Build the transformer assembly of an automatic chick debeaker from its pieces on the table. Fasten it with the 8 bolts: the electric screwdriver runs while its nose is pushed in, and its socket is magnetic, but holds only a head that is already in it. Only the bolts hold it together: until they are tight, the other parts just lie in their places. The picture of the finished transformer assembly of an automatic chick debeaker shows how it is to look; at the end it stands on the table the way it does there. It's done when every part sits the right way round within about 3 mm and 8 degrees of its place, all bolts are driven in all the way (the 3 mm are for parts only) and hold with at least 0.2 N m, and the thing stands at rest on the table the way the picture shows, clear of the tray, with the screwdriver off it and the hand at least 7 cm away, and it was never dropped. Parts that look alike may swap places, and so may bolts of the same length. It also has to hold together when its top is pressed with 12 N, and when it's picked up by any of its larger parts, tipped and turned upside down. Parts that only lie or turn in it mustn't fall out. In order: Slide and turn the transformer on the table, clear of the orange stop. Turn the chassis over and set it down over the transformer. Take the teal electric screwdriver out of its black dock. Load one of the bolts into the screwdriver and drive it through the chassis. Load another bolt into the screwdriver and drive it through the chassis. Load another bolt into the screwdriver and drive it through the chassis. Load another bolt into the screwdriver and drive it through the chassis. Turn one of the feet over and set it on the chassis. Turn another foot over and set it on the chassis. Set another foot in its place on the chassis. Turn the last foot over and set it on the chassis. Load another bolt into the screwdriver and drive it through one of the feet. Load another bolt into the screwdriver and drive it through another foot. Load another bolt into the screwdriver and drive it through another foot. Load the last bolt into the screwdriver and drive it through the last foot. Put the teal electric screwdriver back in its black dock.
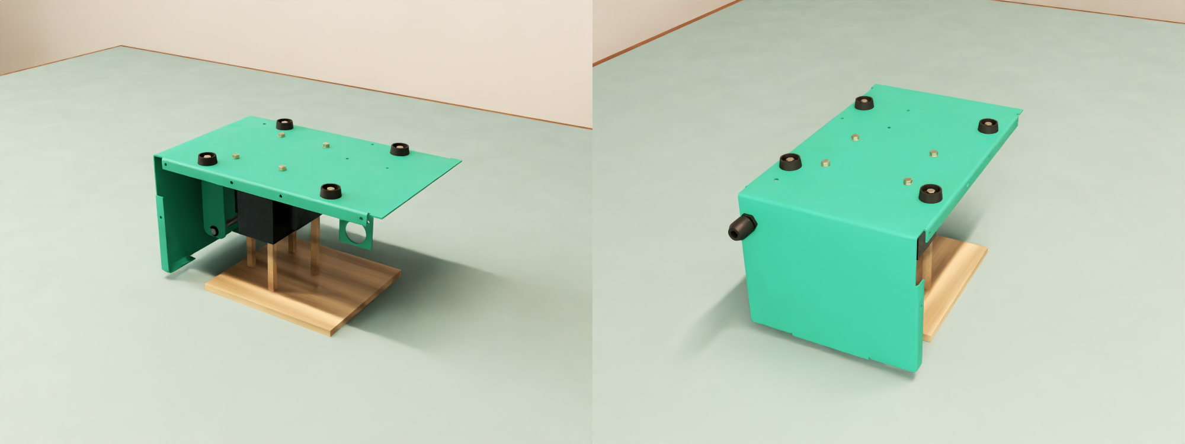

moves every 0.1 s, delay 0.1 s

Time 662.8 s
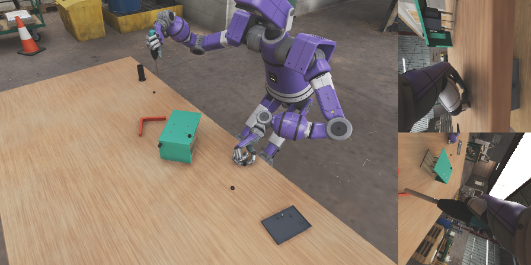C540 R435623544421534449555500416000t565596578i521536585m505531577r488523556e499652624 L548711439506565424600502510003t517467606i518441608m506457568r490460561e637669448

L501498499m500500497r500499497
L500497499501500500500m500500497r500499498
L500496499507500501500m500499498r500499498
L500496500514500502500r500499499
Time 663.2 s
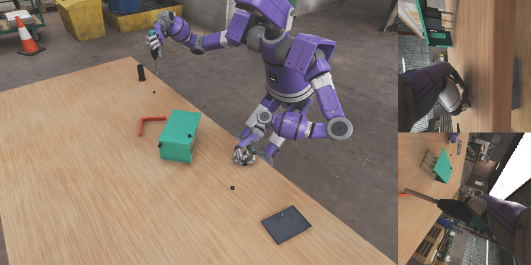C540 R435623544421534449555500416000t565596578i521536585m505531577r488523556e499652624 L548711439506565424600502510003t518467606i518441608m506457564r490458557e637668447

L500496500518500502500m500499499r500499499
L500497499518500502500t500494497e508478490
L500498499518500503500
L501500499518500503500
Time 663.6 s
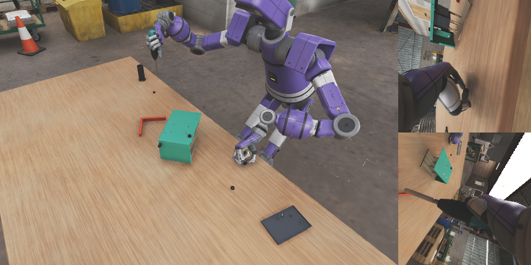C540 R435623544421534449555500416000t565596578i521536585m505531577r488523556e499652624 L548710439504581442600502510003t518467606i518441608m506455563r490457556e640661444

L501500500519500502500
L500499499519500502500
L500499499518500503500
L501500499518500503500
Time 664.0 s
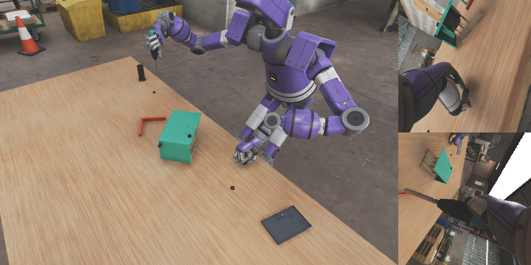C540 R435623544421534449555500416000t565596578i521536585m505531577r488523556e499652624 L548710440502594466599502510003t518467606i518442608m506455563r490457556e644653441

L501500499519500502500
L500500499519500502500
L500501499518500502500
L501501499518500502500
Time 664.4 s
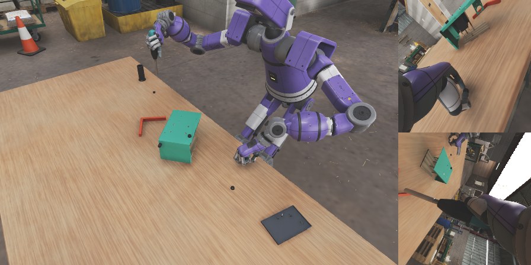C540 R435623544421534449555500416000t565596578i521536585m505531577r488523556e499652624 L548711441499600493599502511003t518467607i518442608m506455563r490457556e646647439

L501501499518500502500
L501501499519500503500
L500501499519500503500
L500501500518500502500
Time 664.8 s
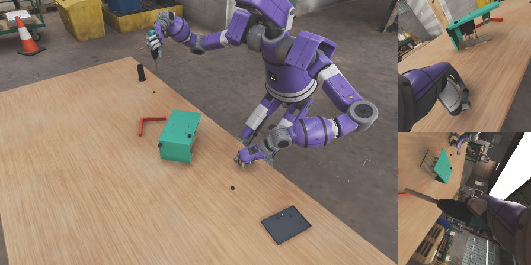C540 R435623544421534449555500416000t565596578i521536585m505531577r488523556e499652624 L548711441495598521599502511003t518467607i518442608m506455563r490457556e646645438

L500501501518500502500
L500502500519500502500t499494496
L500503500519500502500
L500503500517499502500
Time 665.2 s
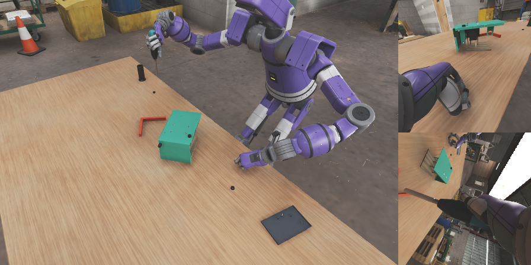C540 R435623544421534449555500416000t565596578i521536585m505531577r488523556e499652624 L548711442493588547599502512003t518467607i518442608m506455563r490457556e644649439

L501502501511500502500
L501502501
L501503499
L501503497
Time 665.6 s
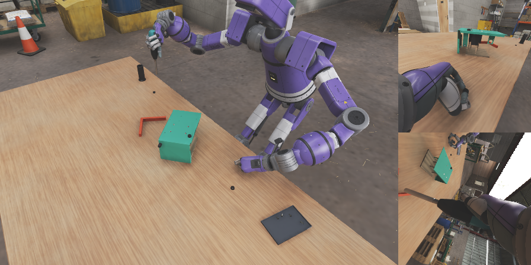C540 R435623544421534449555500416000t565596578i521536585m505531577r488523556e499652624 L548711442490579561599503512003t517467606i518442608m506455563r490457556e642653440

L501502497
L501502496
L501502496
L501501496
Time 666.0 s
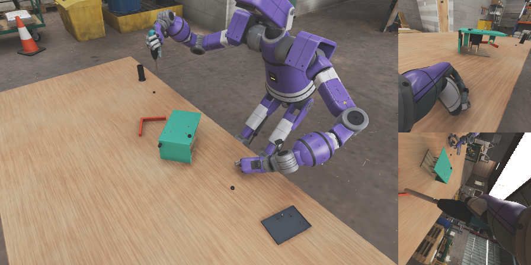C540 R435623544421534449555500416000t565596578i521536585m505531577r488523556e499652624 L548712441490578561599503512003t517467606i518442608m506455563r490457556e641654440

L500501497
Li502508496
hold
hold
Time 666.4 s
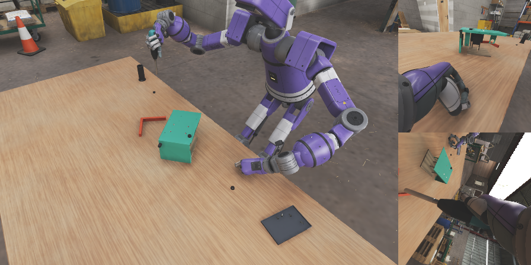C540 R435623544421534449555500416000t565596578i521536585m505531577r488523556e499652624 L548712440491579561599502512003t517466606i518442608m506455563r490457556e641654440

hold
hold
hold
hold
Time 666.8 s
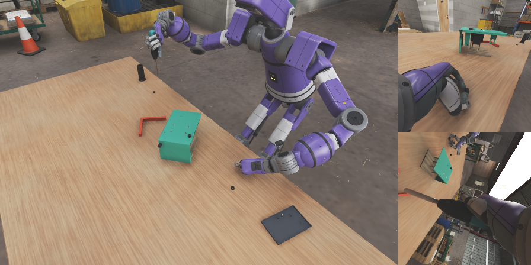C540 R435623544421534449555500416000t565596578i521536585m505531577r488523556e499652624 L548712440491579561599502512003t517466606i519442608m506455563r490457556e641654440

Lt500496498i500506497
Lt500499499i500502499
L501500500t500501500i500499500
Lt500502500i501498500
L500500500t500503501i500498500
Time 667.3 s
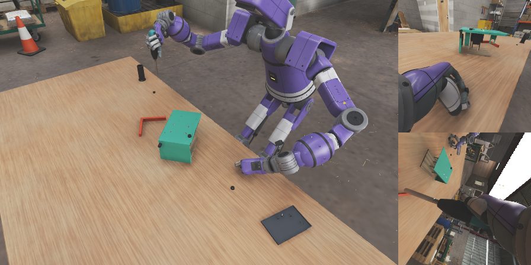C540 R435623544421534449555500416000t565596578i521536585m505531577r488523556e499652624 L548712440491579561599502512003t517466606i519441608m506455563r490457556e641654440

Lt500503500i500496500m500500501
Lt500505500i499493500m500501505r500502505
Lm500501506r500501505
Li498496500m500500506r500500506
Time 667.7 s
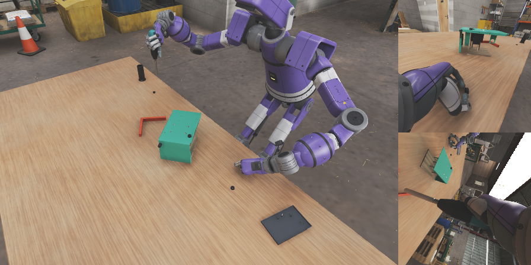C540 R435623544421534449555500416000t565596578i521536585m505531577r488523556e499652624 L548712440491579561599502512009t517470606i519437608m506456564r490458557e641654440

Lm500500506r500501506
L500500501499500499500m500500505
L500499504496500499500m500500504
L500497507492500499500r500500501e507487496
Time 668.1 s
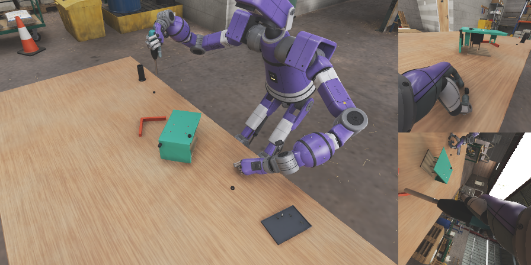C540 R435623544421534449555500416000t565596578i521536585m505531577r488523556e499652624 L548712440491579561599502512013t517473606i517433608m506456572r490459565e641654440

L499496510489500499500r500500501
L499496510487500499500t500497500i500504500
L499497509486500498500t501495500i501505500
L500498507487500498500i501505500
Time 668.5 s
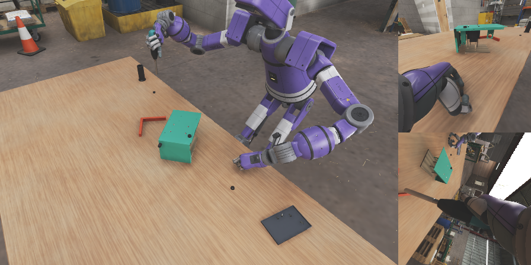C540 R435623544421534449555500416000t565596578i521536585m505531577r488523556e499652624 L548711443492588547599502512013t517473606i517434608m506456574r490460566e644648438

L500499504487500499500t500497500i501505500
L500499501486500499500i501505500
L500499499486500498500t499499500i500505500
L500499497487500498500t500498500i500505500
